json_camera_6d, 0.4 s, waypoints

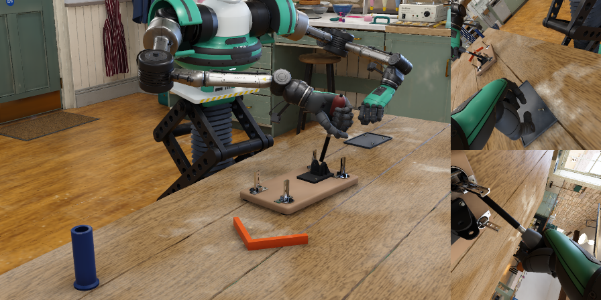R 312 -42 1554, 45 67 -60, 83 -5 56, 0, tips 35 63 103, 20 36 70, 5 35 70, -9 30 67, -21 29 65. L 478 -82 2015, -1 93 37, 79 -22 57, 8, tips 17 -30 107, 18 -62 108, 7 -43 74, -10 -41 66, -21 -39 60. Base. Camera 594, -1 -95 -31
{"right": {"position": [0.312, -0.042, 1.554], "rotation": [-0.345, 0.743, 0.574, 0.825, -0.051, 0.562], "gripper": 0.000, "thumb": [0.035, 0.063, 0.103], "index": [0.020, 0.036, 0.070], "middle": [0.005, 0.035, 0.070], "ring": [-0.009, 0.030, 0.067], "little": [-0.021, 0.029, 0.065]}, "left": {"position": [0.478, -0.082, 2.015], "rotation": [-0.612, -0.296, 0.733, 0.791, -0.219, 0.572], "gripper": 0.008, "thumb": [0.017, -0.030, 0.107], "index": [0.018, -0.062, 0.108], "middle": [0.007, -0.043, 0.074], "ring": [-0.010, -0.041, 0.066], "little": [-0.021, -0.039, 0.060]}, "base": [0.000, 0.000, 0.000]}

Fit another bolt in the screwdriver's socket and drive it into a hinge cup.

{"right": {"position": [0.312, -0.042, 1.554], "rotation": [-0.347, 0.740, 0.577, 0.825, -0.052, 0.563], "gripper": 0.000, "thumb": [0.035, 0.065, 0.102], "index": [0.020, 0.044, 0.056], "middle": [0.005, 0.042, 0.057], "ring": [-0.010, 0.040, 0.050], "little": [-0.021, 0.039, 0.048]}, "left": {"position": [0.475, -0.080, 2.012], "rotation": [-0.611, -0.303, 0.731, 0.791, -0.204, 0.577], "gripper": 0.000, "thumb": [0.019, -0.046, 0.099], "index": [0.022, -0.044, 0.098], "middle": [0.007, -0.043, 0.071], "ring": [-0.010, -0.041, 0.063], "little": [-0.021, -0.039, 0.057]}, "base": [0.000, 0.000, -0.001]}
